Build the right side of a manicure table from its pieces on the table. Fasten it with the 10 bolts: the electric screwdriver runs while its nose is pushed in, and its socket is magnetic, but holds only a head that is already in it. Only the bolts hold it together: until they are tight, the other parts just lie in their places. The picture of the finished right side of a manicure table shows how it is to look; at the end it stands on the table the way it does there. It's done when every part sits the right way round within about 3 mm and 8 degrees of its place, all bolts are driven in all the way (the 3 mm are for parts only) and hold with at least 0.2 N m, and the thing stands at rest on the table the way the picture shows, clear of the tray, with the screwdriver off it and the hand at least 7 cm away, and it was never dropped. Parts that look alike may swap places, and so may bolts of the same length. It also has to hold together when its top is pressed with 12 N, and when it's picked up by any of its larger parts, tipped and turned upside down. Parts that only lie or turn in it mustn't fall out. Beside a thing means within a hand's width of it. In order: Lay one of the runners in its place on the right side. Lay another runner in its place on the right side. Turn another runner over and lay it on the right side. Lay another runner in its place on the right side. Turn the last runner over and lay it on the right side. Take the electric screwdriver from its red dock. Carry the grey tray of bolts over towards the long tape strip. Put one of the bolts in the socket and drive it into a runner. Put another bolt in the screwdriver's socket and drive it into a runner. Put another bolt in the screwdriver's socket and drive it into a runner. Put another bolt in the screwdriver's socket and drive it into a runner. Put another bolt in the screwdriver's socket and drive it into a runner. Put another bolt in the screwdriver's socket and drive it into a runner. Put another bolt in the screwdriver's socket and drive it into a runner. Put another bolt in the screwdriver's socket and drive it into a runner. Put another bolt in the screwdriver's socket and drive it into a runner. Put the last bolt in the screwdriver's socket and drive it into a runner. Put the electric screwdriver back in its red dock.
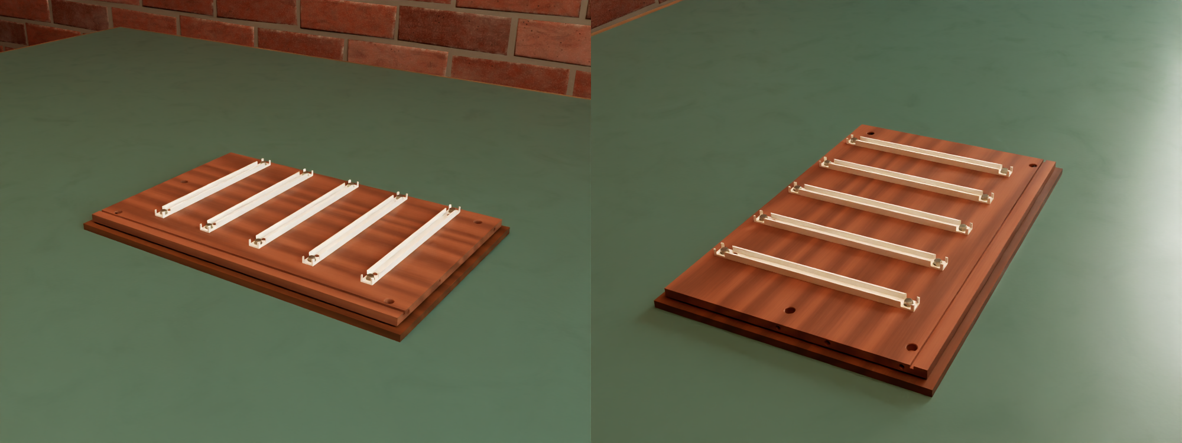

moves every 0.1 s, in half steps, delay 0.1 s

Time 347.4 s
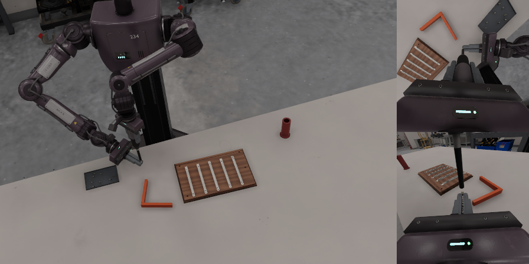C548 R410869541584528454452500412002e298800595 L410828541500600500422500562031e471737578

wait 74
L500498502
L500500502
L502504504
L502506504
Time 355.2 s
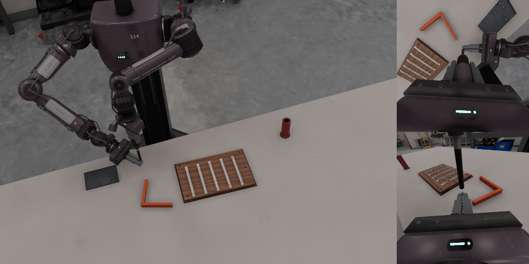C548 R410869541584528454452500412002e298800595 L409828541500600500422500562031e471737577

L502506502
L502506502
L502506504
L502504504
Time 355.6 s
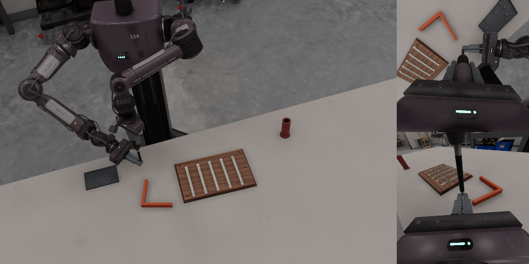C548 R410869541584528454452500412002e298800595 L409831541500600500422500562031e471738577

L502502504
hold
L502500502
hold
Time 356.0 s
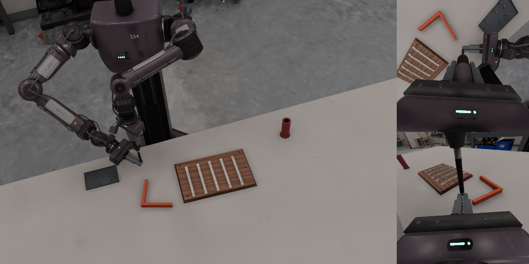C548 R410869541584529455452500412002e298800595 L409832541500600500422500562031e471739577

hold
hold
R502494502498500498500
hold
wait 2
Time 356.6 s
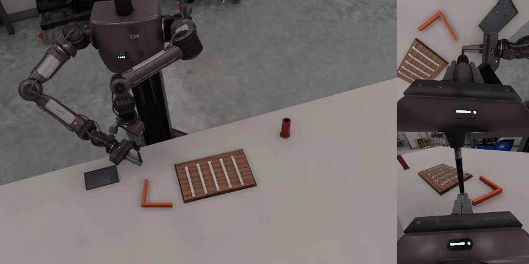C548 R410869541584528454452500412002e299800595 L409831541500600500422500562031e471739577

hold
hold
R500496502
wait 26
L500500504
L500498504
L502498502
hold
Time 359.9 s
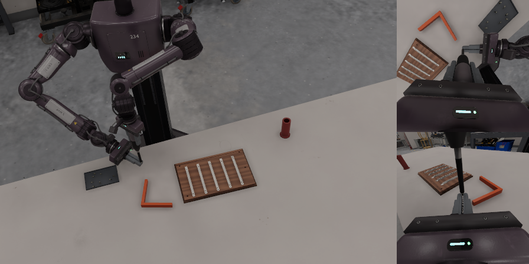C548 R410869541584528454452500412002e298800595 L409831541500600500422501562031e471739577

L506500500
hold
L502500504
L500502504498504500500
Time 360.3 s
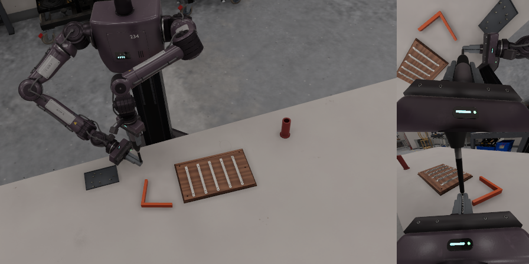C548 R410869541584528454452500412002e298800595 L410831541500600500422500562031e471739577

L500502504500514500500
L502500502500522500500e490492501
L502500502500526500500
L500500504498526500500
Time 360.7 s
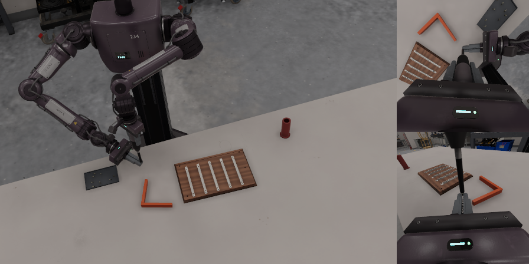C548 R410869541584528454452500412002e299800595 L409832541500600500428500569031e471738577

L500500504498526500500
L502500504500528500500
L502500504500528500500
R502496502 L502500504500526500500
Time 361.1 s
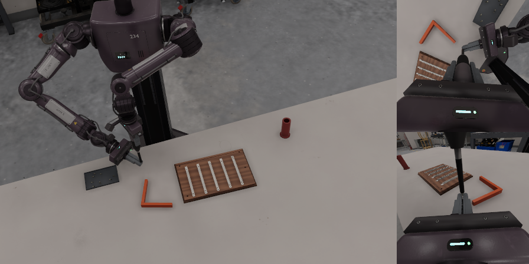C548 R410869541584528454452500412002e299800595 L409832541500600500444500583031e470737578

L500498504500526500500
L500498504500526500500
L500498504500528500500e490492505
L502498504500528500500
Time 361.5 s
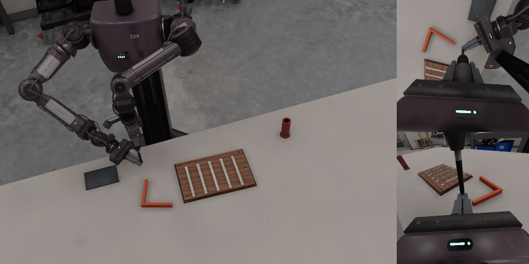C548 R410869541585528454452500412002e299800595 L409832541500600499462501593031e470736578

L502498504500526500500
L502498502500526500500
L502498502500526500500
L502498504500526500500
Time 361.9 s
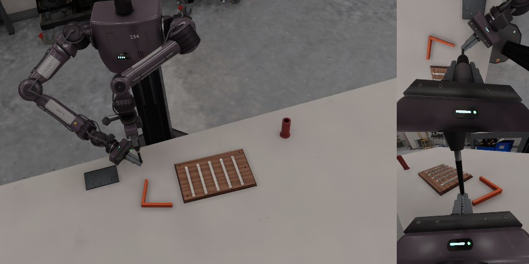C548 R410869541584528454452500412002e298800595 L409832541500600499483501599031e469734579

L502498504500526500500
L500496504500526500500
L500496504502528500500e490490503
L502498504502528500500
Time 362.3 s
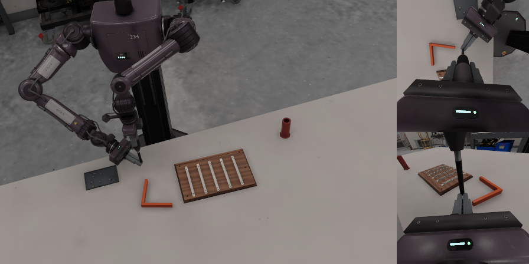C548 R410868541585528454452500412002e298800595 L409832541500600499503501600031e468733580

L502498504500526502500
L502496504500520500500
L502496502500498500500
L502498502500482500500
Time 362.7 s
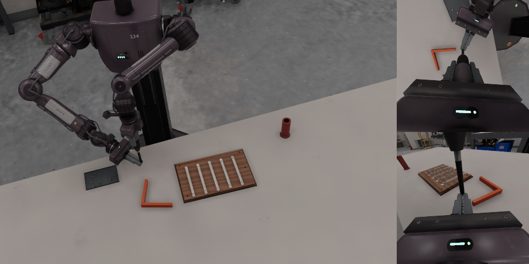C548 R410868541585528454452500412002e298800595 L409832541500600499522501597031e467731580

L502498502502492500500
L502498502500504500500
L502498504500506500500
L502496504
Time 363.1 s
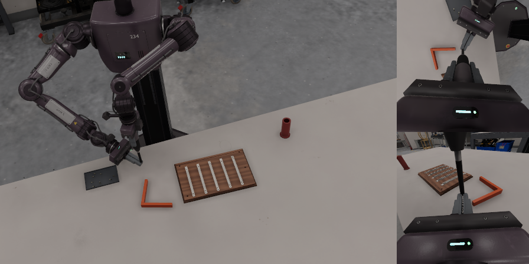C548 R410869541584528454452500412002e298800595 L409832541500600500517500598031e467731580

hold
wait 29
L502498502
R502500502500500502514 L500500502
R502500502500500502512
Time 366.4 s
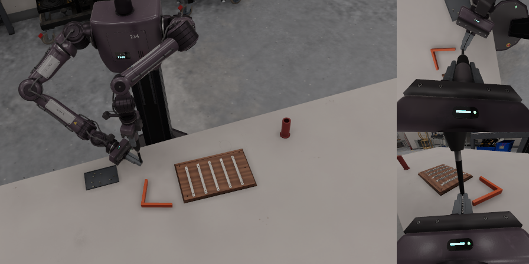C548 R410869541584528454452500412002e298800595 L409832541500600500519500598031e467731580

L502498504
hold
hold
hold
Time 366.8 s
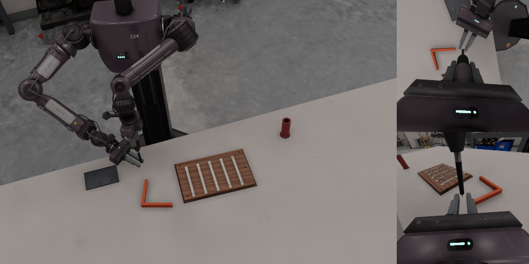C548 R410869541584528454452500412015e299800595 L409832541500600500519500598031e467731580

hold
hold
hold
hold
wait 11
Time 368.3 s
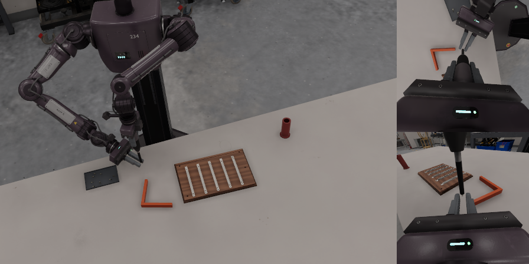C548 R410869541584528454452500412014e299800595 L409832541500600500519500598031e467731580

hold
hold
hold
hold
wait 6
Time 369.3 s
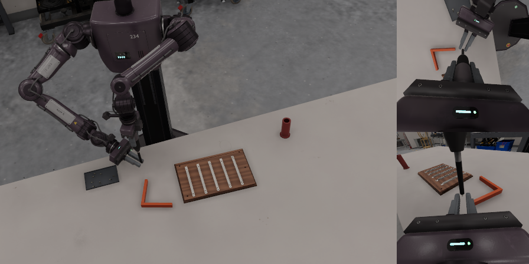C548 R410869541584528454452500412014e299800595 L409832541500600500519500598031e467731580

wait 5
R500498502
R496496504 L502494502
R491494509 L502492502
R483492513 L502490502
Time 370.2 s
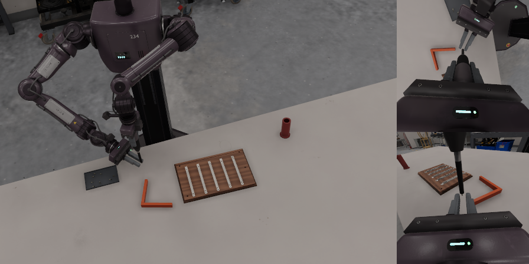C548 R409868542584529454452500412014e298799596 L409832541500600500519500598031e467731580

R475490516 L504492502
R467488517504502502500 L512492501500494500500
R461490517510502503494 L524494500500488500500
R455498512521504508500 L544498496498480502500e531500506
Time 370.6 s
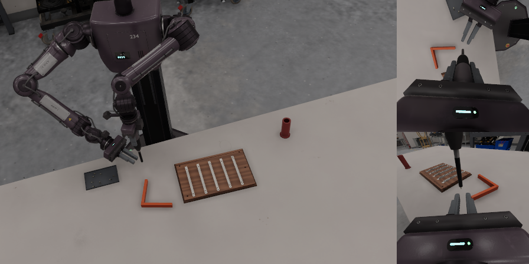C548 R402866545584530454452502413014e293796599 L411831541500600500515500599031e468731580

R450504504533508513500e473454512 L565502491498470502500
R446510498544514519500 L585504485500462500500
R443514493548518524500 L597508484500456500500
R441514491550522526500 L599508484500454500500
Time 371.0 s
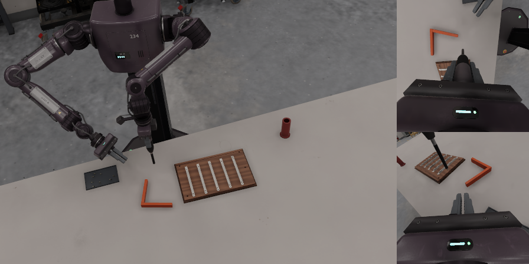C548 R390868545575551459443519420006e287787603 L426832538500600499490500600031e479731582

R439514493550524526500 L597508484500454500500
R435514493546526528500 L597512484500452500500e561534513
R433514491545530530500 L599512484500452500500
R435512491543532533500 L601510484500454500500
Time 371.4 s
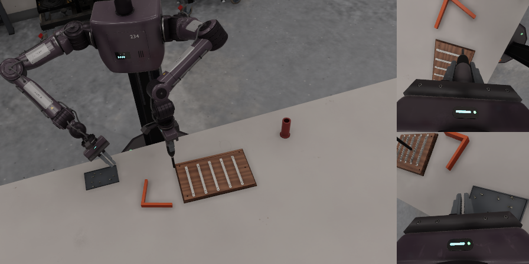C548 R376872543555578471425532443006e285780603 L448835534499600499455500589031e494737586

R433510493541534533500e530476453 L601510484500456500500
R433510495539536533500 L599508484500460500500
R435512495535536535500 L599504482500466500500
R437514495531534536500 L597500482498476500500
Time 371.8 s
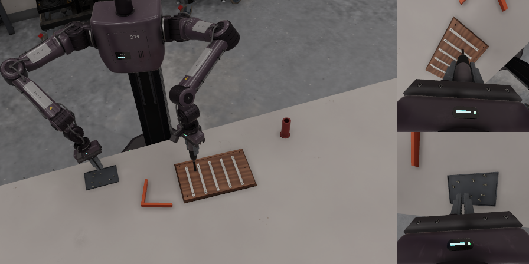C548 R361875541528595486406524475006e290775595 L471838529499600500429500570031e505742591

R444516497525532534500 L597500486500484498500
R458516497518526527500 L595500488500492498500
R470518498512518519500 L593500488
R482520501507510511500 L595502484
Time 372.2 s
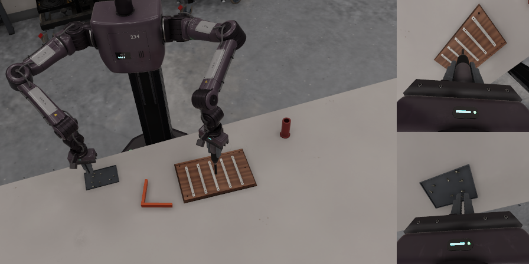C548 R350878540505600500400505499006e298774586 L493839525500600499422500562031e511745595

R492518503502504506500 L593502482e503526492
R498512502 L581506485
L567510490
R500500502 L544512492
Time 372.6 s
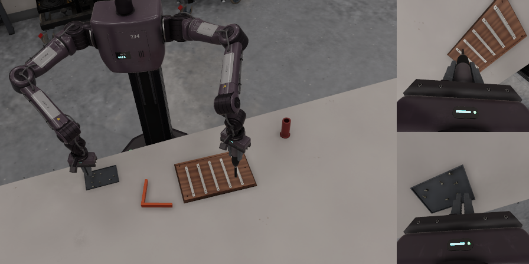C548 R349882540500600502400500503006e301776584 L512841522500600500422500562031e513749595

L524512496
L508512499e493522489
L500512502
L498510504
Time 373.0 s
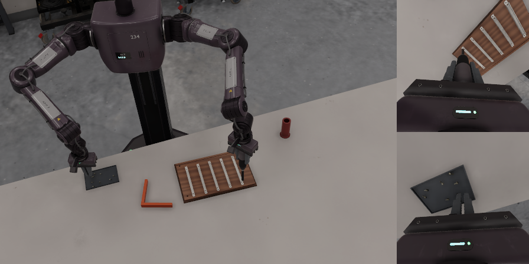C548 R349882540501600502400500502006e301776584 L518844520500600499422501562031e512753593

L498504502
L498502502
hold
hold
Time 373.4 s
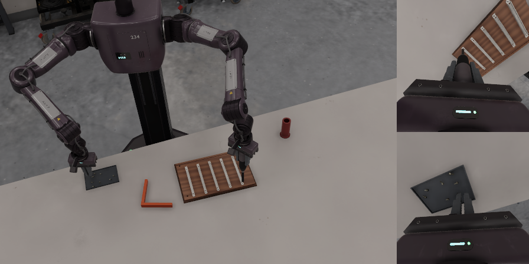C548 R349882539501600502400501502006e301776584 L518846520500600499422500562031e512754593

hold
L498496504
hold
hold
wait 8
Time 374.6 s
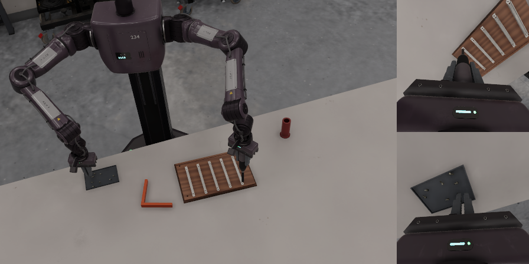C548 R349882539501600502400501502006e301776584 L518846520500600499422500562031e513754593

hold
hold
hold
hold
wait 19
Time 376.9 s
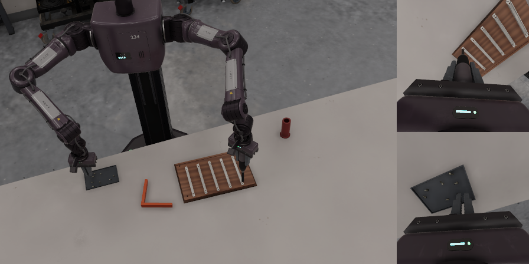C548 R349882539501600502400501502006e301776584 L518846520500600499422500562031e513754593

hold
hold
hold
hold
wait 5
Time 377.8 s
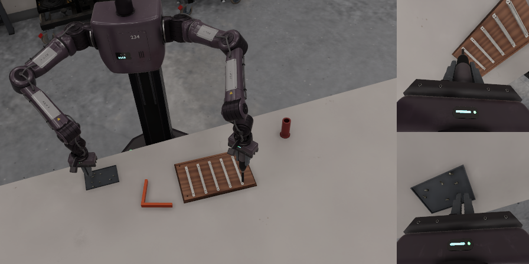C548 R349882539501600502400501502006e301776584 L518846520500600499422500562031e513754593

hold
hold
hold
hold
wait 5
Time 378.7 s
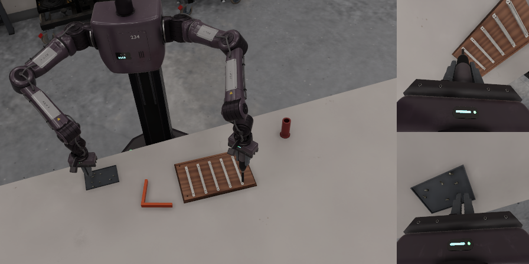C548 R349882539501600502400501502006e301776584 L518846520500600499422500562031e513754593

hold
hold
hold
hold
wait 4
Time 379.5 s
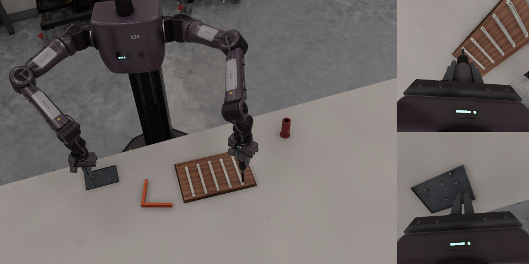C548 R349882539501600502400501502006e301776584 L518846520500600499422500562031e513754593

hold
hold
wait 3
R500500504500504500500
R504498506500512500500 L496498502
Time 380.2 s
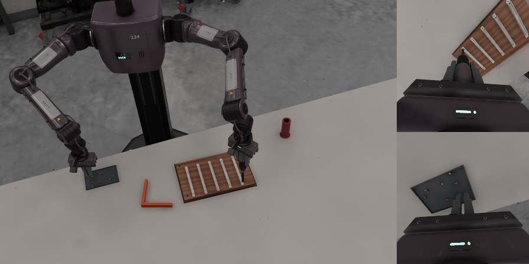C548 R349882539501600502400501502006e301776584 L518846520500600499422500562031e513754593

R511498507500526500500 L496502502
R517498507500542500500 L494502502
R523498508500556500500 L494502502
R527500512500566500500e511512493 L494504502
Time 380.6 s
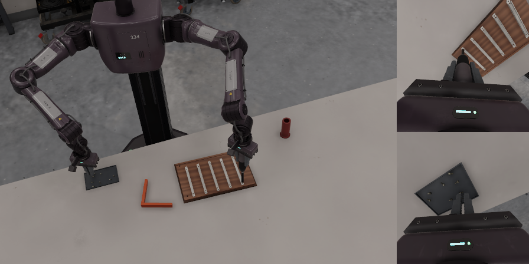C548 R351882540501600502403501522006e302778584 L517847520500600499422500562031e512755593

R529500512498572500500 L496504502
R529498512498576500500 L498502504
R529498510500570500500 L498504504
R525498508500562500500
